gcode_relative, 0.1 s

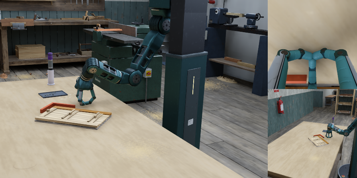R 226 430 -2, 0 1 -100, -100 0 0, 1, tips 0 -8 135, 8 5 136, -8 4 136. Base. Camera -1281 1561 593, 68 -68 -26, -70 -71 3

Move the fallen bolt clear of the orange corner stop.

G91 G1 X0.0 Y0.0 Z0.0 A0.0 B0.0 C0.0 S2.5
